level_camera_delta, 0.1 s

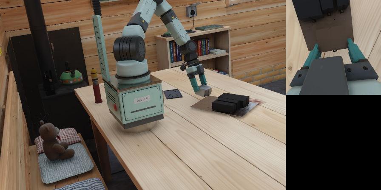R 252 530 1548, 20 94 -28, -68 -8 -73, 72. Camera 622, -4 33 94, 99 11 0

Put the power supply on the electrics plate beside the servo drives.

R503497475494498483490
